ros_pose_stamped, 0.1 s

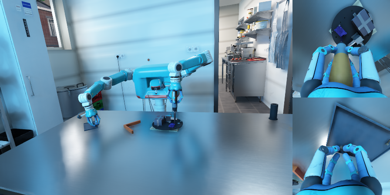R 619 -330 18, -12 13 -98, -95 -29 8, 16, tips 0 -14 123, 15 0 123, 0 15 123, -14 0 123. L 552 256 175, 6 -4 -100, 0 -100 4, 26, tips 0 22 122, 19 0 122, 0 -18 122, -18 0 122. Base. Camera 1597 447 483, -91 -33 -24, -32 94 -9
right_pose: {position: {x: 0.6191, y: -0.3303, z: 0.0176}, orientation: {x: -0.797, y: 0.598, z: 0.088, w: 0.015}}
right_gripper: {position: 0.0156}
right_thumb: {thumb_x: 0.0000, thumb_y: -0.0144, thumb_z: 0.1230}
right_index: {index_x: 0.0149, index_y: 0.0000, index_z: 0.1230}
right_middle: {middle_x: 0.0000, middle_y: 0.0146, middle_z: 0.1229}
right_ring: {ring_x: -0.0144, ring_y: 0.0000, ring_z: 0.1230}
left_pose: {position: {x: 0.5523, y: 0.2555, z: 0.1747}, orientation: {x: 0.999, y: 0.001, z: 0.028, w: 0.022}}
left_gripper: {position: 0.0265}
left_thumb: {thumb_x: 0.0000, thumb_y: 0.0218, thumb_z: 0.1217}
left_index: {index_x: 0.0194, index_y: 0.0000, index_z: 0.1217}
left_middle: {middle_x: 0.0000, middle_y: -0.0180, middle_z: 0.1218}
left_ring: {ring_x: -0.0184, ring_y: 0.0000, ring_z: 0.1222}
base: {forward: 0.0000, left: 0.0000, turn_left: 0.000}

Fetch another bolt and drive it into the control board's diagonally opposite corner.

right_pose: {position: {x: 0.6182, y: -0.3303, z: 0.0156}, orientation: {x: -0.797, y: 0.597, z: 0.089, w: 0.014}}
right_gripper: {position: 0.0193}
right_thumb: {thumb_x: 0.0000, thumb_y: -0.0151, thumb_z: 0.1236}
right_index: {index_x: 0.0149, index_y: 0.0000, index_z: 0.1232}
right_middle: {middle_x: 0.0000, middle_y: 0.0183, middle_z: 0.1241}
right_ring: {ring_x: -0.0151, ring_y: 0.0000, ring_z: 0.1232}
left_pose: {position: {x: 0.5524, y: 0.2555, z: 0.1777}, orientation: {x: 0.999, y: 0.001, z: 0.029, w: 0.022}}
left_gripper: {position: 0.0117}
left_thumb: {thumb_x: 0.0000, thumb_y: -0.0051, thumb_z: 0.1047}
left_index: {index_x: -0.0215, index_y: -0.0070, index_z: 0.0847}
left_middle: {middle_x: 0.0000, middle_y: 0.0229, middle_z: 0.0848}
left_ring: {ring_x: 0.0216, ring_y: -0.0080, ring_z: 0.0892}
base: {forward: -0.0002, left: 0.0000, turn_left: 0.000}
